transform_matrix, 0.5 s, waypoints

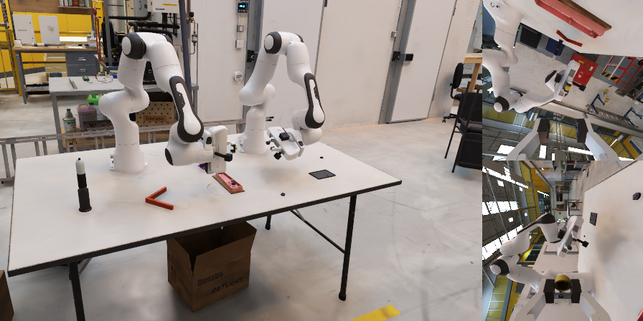R 506 -15 215, 0 100 0, 0 0 -100, 18. L 453 214 181, 3 -100 -9, 91 6 -42, 30. Camera 1811 -700 746, -81 45 -37, 47 88 5
right matrix: 1.000 -0.002 -0.002 0.506 0.002 0.005 1.000 -0.015 -0.002 -1.000 0.005 0.215; gripper: 0.018
left matrix: -0.422 0.906 0.025 0.453 0.072 0.061 -0.995 0.214 -0.903 -0.419 -0.092 0.181; gripper: 0.030

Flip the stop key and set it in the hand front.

right matrix: 0.984 0.164 -0.068 0.500 0.094 -0.157 0.983 -0.046 0.151 -0.974 -0.170 0.200; gripper: 0.000
left matrix: -0.616 0.788 0.024 0.416 0.197 0.183 -0.963 0.329 -0.763 -0.588 -0.268 0.157
